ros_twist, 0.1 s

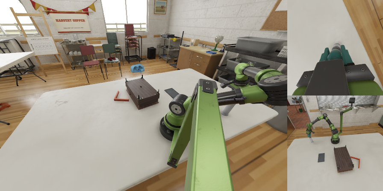R -340 -304 153, -33 -17 -93, -45 89 0, 39. Camera 16 421 561, 33 -73 -60, -91 -41 0

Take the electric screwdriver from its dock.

twist: {linear: {x: 0.000, y: 0.000, z: 0.000}, angular: {x: 0.00, y: 0.00, z: 0.00}}
gripper: {position: 0.000}
